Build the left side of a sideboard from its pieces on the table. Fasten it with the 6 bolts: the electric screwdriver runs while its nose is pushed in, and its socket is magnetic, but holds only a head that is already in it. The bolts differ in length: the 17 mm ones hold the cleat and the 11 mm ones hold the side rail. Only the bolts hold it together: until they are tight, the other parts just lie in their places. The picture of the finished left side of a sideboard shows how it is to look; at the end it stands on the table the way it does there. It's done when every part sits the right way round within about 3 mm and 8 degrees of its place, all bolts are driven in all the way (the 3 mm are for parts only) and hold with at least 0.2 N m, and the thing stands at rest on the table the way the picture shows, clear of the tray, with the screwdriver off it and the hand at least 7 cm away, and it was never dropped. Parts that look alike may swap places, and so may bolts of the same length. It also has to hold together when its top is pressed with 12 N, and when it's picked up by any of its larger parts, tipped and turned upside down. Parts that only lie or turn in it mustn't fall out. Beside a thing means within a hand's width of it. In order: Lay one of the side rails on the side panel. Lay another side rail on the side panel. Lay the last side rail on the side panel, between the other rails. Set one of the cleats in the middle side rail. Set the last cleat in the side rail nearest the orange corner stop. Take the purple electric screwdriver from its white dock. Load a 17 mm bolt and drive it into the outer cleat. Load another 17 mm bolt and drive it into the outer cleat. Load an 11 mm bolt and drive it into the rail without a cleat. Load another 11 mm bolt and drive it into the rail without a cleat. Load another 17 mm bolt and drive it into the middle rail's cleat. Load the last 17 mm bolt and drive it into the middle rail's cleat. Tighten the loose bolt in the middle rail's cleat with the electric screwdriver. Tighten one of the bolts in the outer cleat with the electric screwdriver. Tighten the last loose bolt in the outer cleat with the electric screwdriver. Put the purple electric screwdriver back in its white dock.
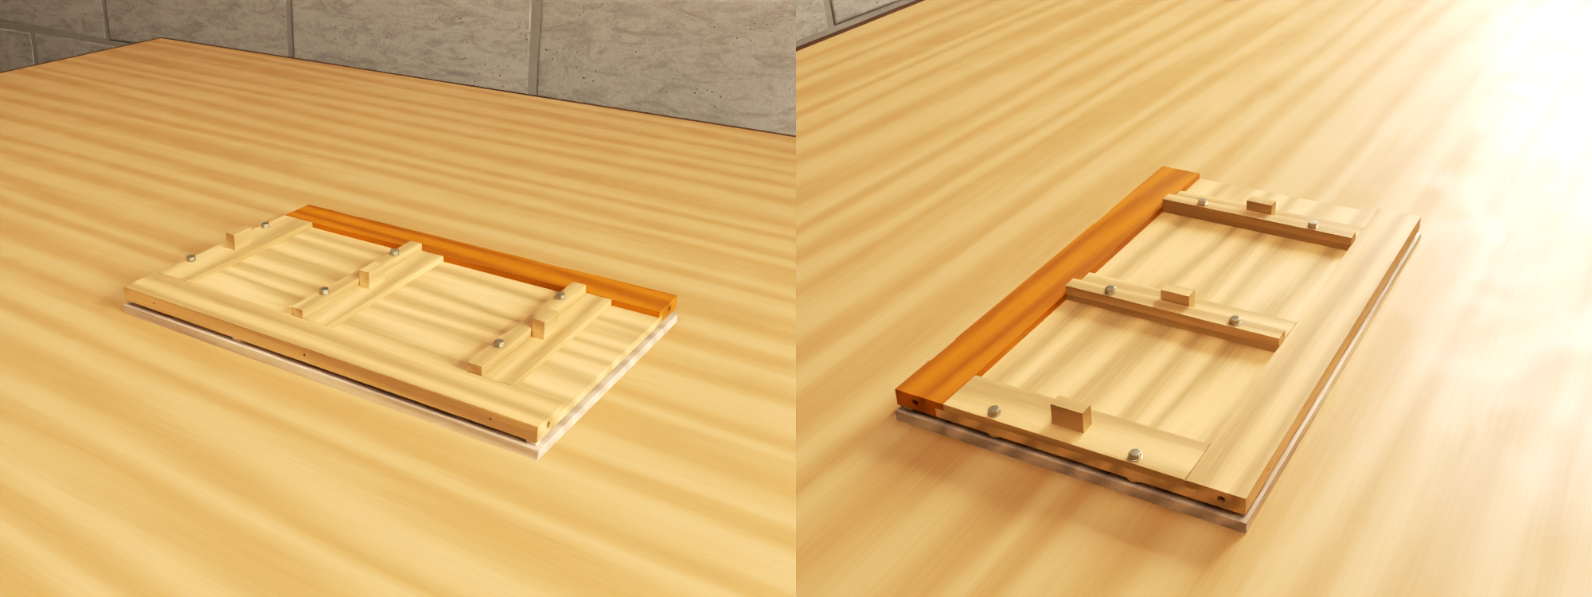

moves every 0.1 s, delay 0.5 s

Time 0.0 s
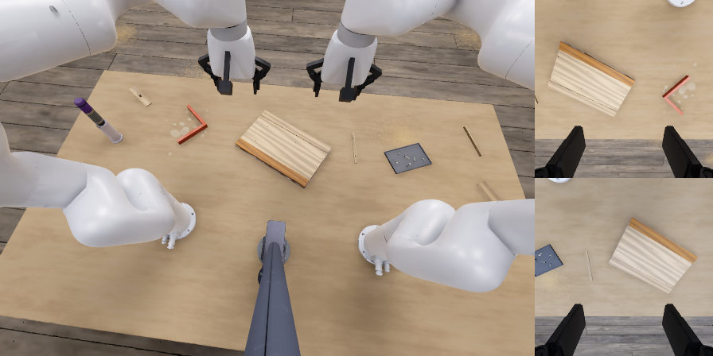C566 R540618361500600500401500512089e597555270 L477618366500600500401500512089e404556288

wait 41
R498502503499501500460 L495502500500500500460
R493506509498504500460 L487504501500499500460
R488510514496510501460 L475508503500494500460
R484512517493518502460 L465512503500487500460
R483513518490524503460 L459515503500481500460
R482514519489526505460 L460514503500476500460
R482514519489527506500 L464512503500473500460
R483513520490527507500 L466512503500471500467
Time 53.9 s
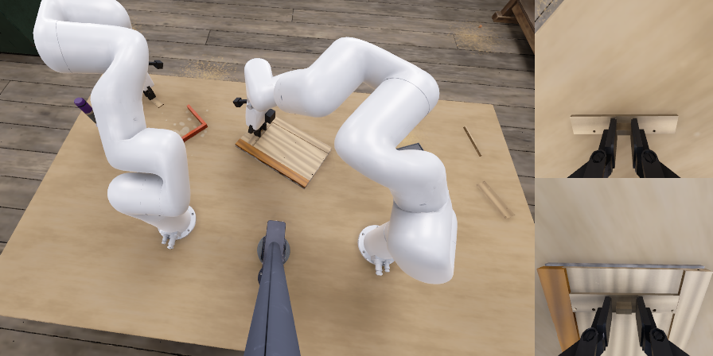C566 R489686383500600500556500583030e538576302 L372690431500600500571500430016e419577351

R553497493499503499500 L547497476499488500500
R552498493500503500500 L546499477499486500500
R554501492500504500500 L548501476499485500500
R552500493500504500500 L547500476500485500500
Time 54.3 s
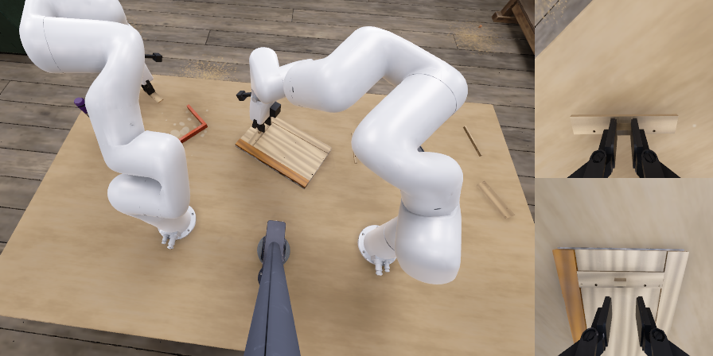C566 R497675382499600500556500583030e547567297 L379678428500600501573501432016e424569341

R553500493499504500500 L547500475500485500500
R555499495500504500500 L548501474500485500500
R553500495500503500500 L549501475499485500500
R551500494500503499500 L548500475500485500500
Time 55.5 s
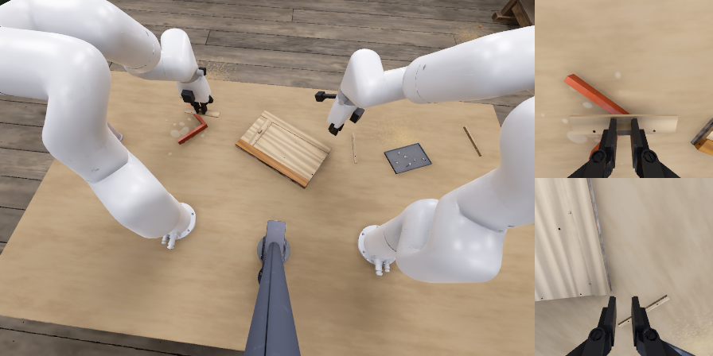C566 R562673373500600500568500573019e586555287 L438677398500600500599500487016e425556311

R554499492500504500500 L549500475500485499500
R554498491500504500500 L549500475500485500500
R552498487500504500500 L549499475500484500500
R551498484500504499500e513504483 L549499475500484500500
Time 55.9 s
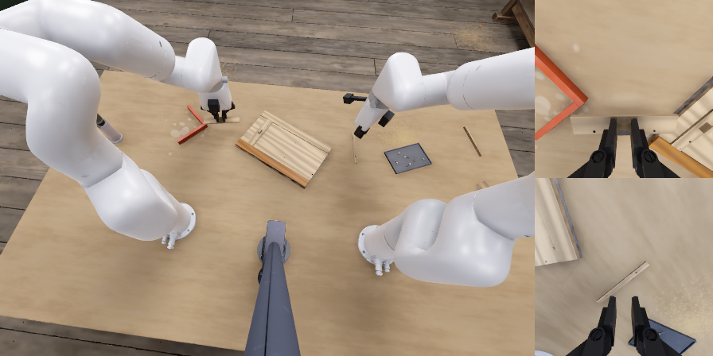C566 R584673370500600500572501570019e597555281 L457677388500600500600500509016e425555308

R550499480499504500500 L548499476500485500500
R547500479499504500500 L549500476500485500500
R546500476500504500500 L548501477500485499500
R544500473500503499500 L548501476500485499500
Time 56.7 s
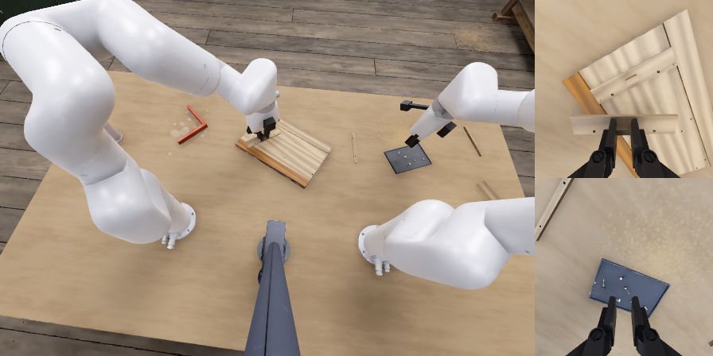C566 R627672358499600499579501561019e606558269 L497676368500600500586500551016e436556307

R544500470499504499500 L546499478500487499500
R546500469499505500500 L545500477500489500500
R544499470500504500500e505504493 L541503480500492500500
R543499469500504500500 L532508486500496500500
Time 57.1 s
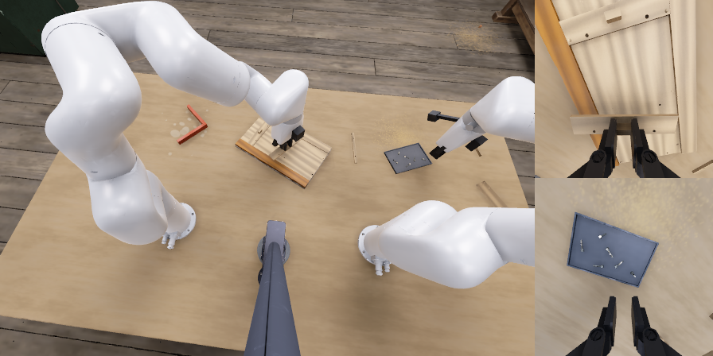C566 R645672346499600500583501556019e608560260 L517677357500600500573500568016e446559307

R542499471500503499500 L521511491
R544500470500503499500 L512511494
R544501469500503500500 L505510498
R543501469500503500500 L501508500
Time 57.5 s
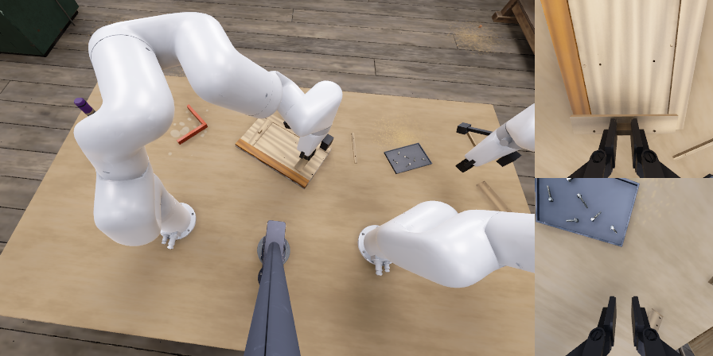C566 R663672333499600500585501552019e609561257 L536677348500600500560500580016e456563306

R537502473
R531503477 L499502500500499500500
R523503485499500499500
R516504490
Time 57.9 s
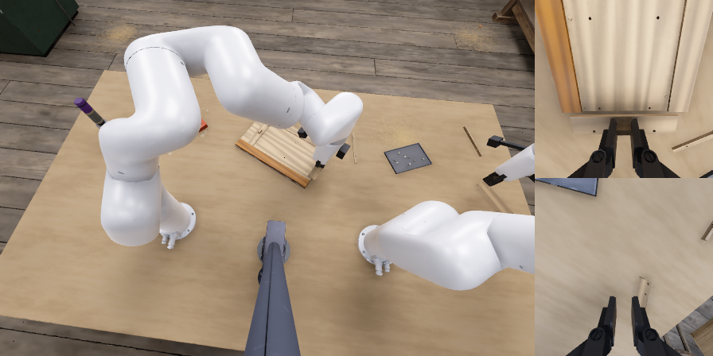C566 R681672321500600500588500548019e614564254 L544681345500600500558500581016e461567306

R508505496
R503505498
R500503501
R500501500
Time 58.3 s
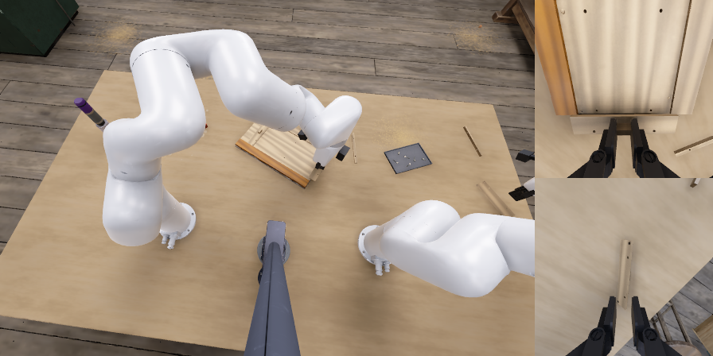C566 R695673310499600500589500546019e619568251 L544683345500600500558500582016e462567306

hold
hold
hold
hold
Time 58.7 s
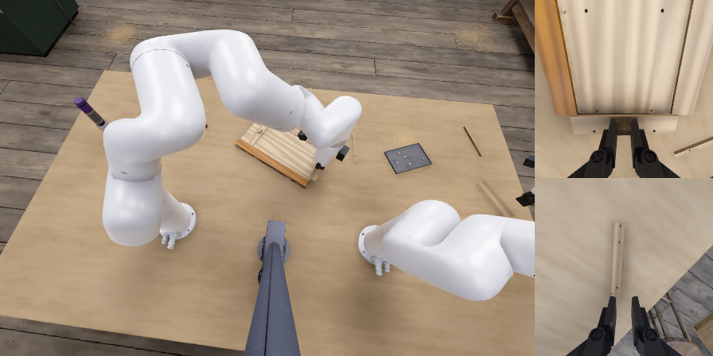C566 R699675308500600500589500546019e621569251 L544683344500600500557500582016e462567306

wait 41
R500500501500502500500 L499500501
R499501503501507499500 L496502503501500499500
R499502505501514498500 L493504505502501499500
R499503505501521497500 L492505505502501499500
R500503505501526496500 L494503504
R500502504501529495500 L495502504501500499500
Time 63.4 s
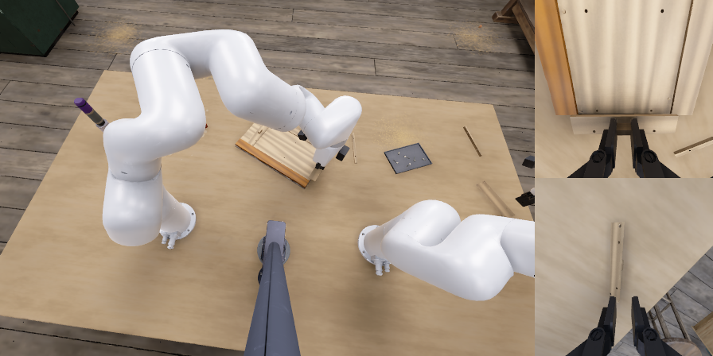C566 R698675308500600499589500545019e621569251 L544683345500600500558500582016e462567306

R500502504501531494500 L496502504
R500502504500531494500 L498503502
R500502503499530494500 L500503500
R499502504498530494500 L501503499
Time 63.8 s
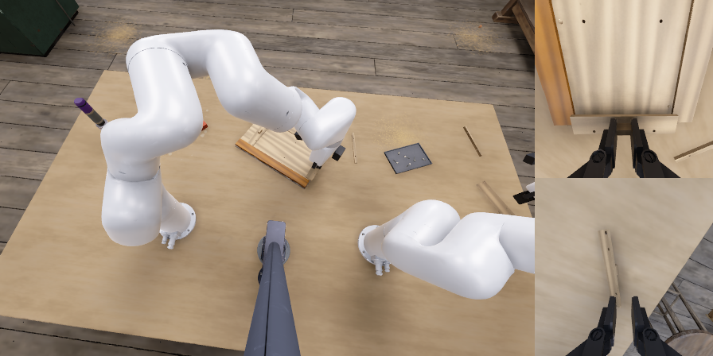C566 R698676310504600500598496520019e620567254 L541684346502600502558497581016e461566306

R500501505498530494500 L500503500
R499502504497530495500
R500501504497531495500 L499501500
R499501504496531495500 L499501499
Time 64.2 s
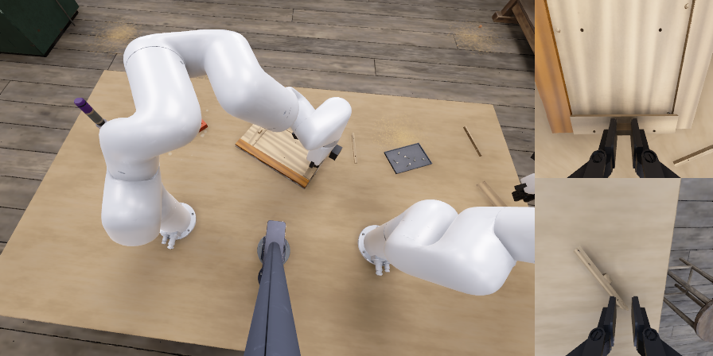C566 R698677312512599496595487471019e617563261 L540685347502600503558496581016e460566306

R500501502496530496500e506502514
R499501504495530497500 L500502499
R499501503495531497500 L500502499499500501500
R499501503494530497500 L500503499498500502500
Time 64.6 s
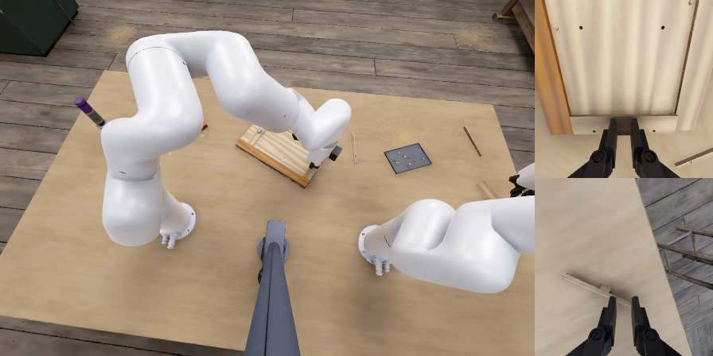C566 R698678314515598487576480438019e617562268 L540686347502600503558497581016e461567307

R499502504494530498500 L500503500498500502500
R499502504494530499500 L500503500
R498502503494531500500e518512512
R497503504494530500500
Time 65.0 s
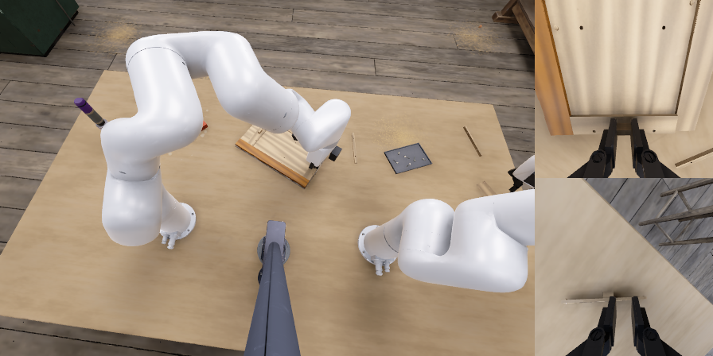C566 R698678315511596473537471412019e621563273 L540686347501600502558498581016e461567307

R498502505494530501500
R498503504494531502500
R498502504495531502500
R497503505495530503500e516516511
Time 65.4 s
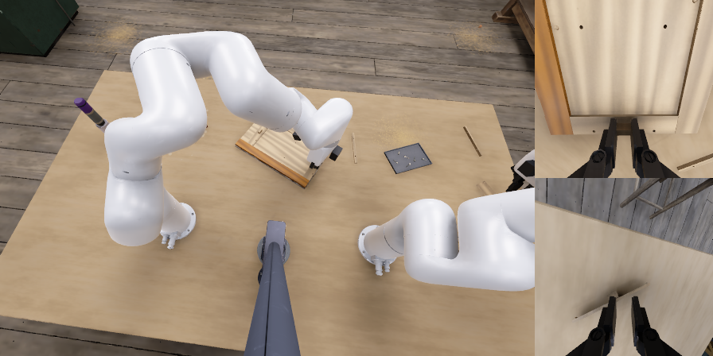C566 R697679316498593463496463407019e628568277 L540687347500600501558499581016e462567307

R498502503495530503500
R497502505495530504500
R498502504496530504500
R498502504496528505500
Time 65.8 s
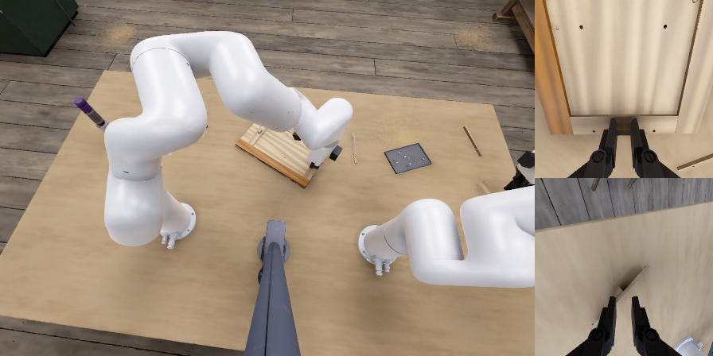C566 R696680318482590461463457418019e635574280 L540687347500600501558499581016e462567307

R498503505496525506500
R497504507496518508500
R495507508496512510500
R492512511497506508500
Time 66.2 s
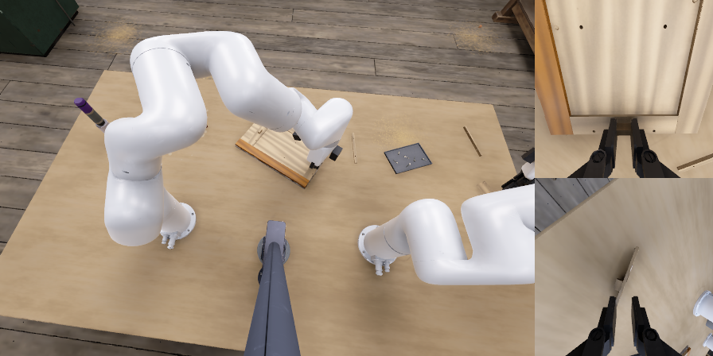C566 R695680319461586468435450444019e641581283 L540687347500600501558499581016e462567307

R491517511498502504500
R491515508
R493511501
R495507498
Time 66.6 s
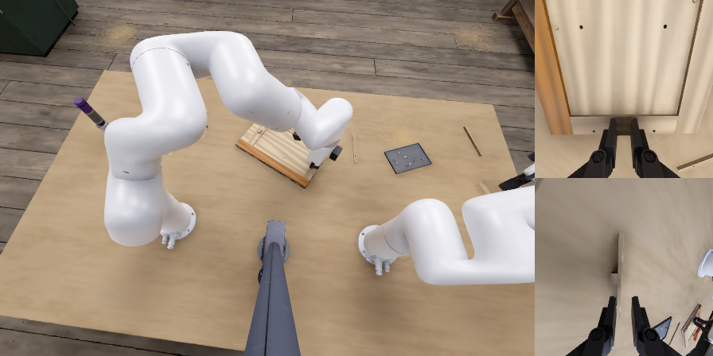C566 R694682322445580476428440467019e647590285 L540687347500600501558499581016e462567307

R497505498e498498502
hold
R499500500
R500500500500500500500
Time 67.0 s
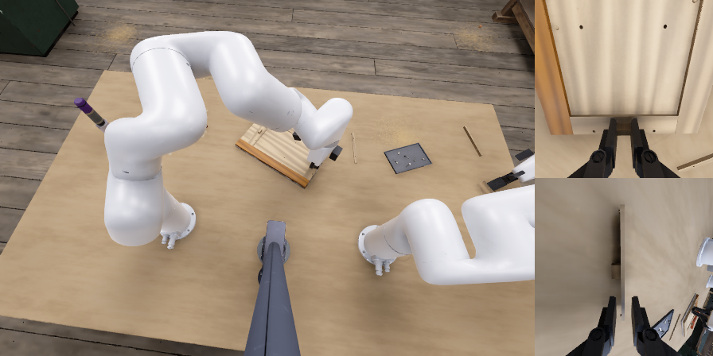C566 R690688325441577475429436469019e649593286 L540687347500600501558499581016e462567307

hold
R500500500
hold
hold
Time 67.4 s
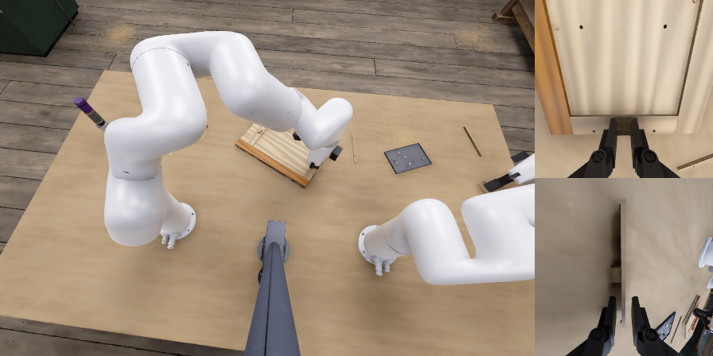C566 R690689324441577475429436469019e649592287 L540687347500600501558499581016e462567307

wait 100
R500500500500500500481 L499500500500500500515
L499500500500500500513
hold
hold
hold
hold
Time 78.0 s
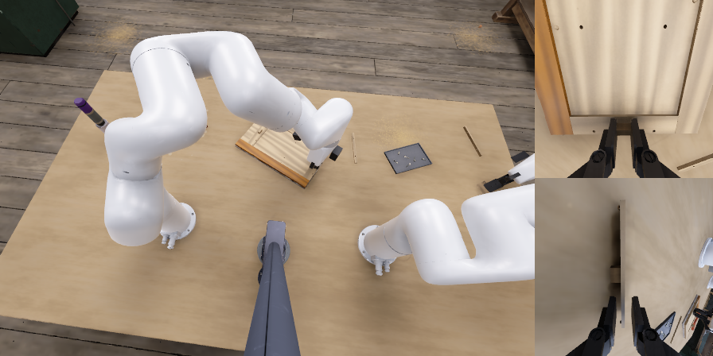C566 R690689324441577475429436469019e649592287 L540687347500600501558499581016e462567307

L501499500
R500494500 L500494500500501500500
R500485501 L500486500500503500500
R494473505500499499500 L500481501500509500500
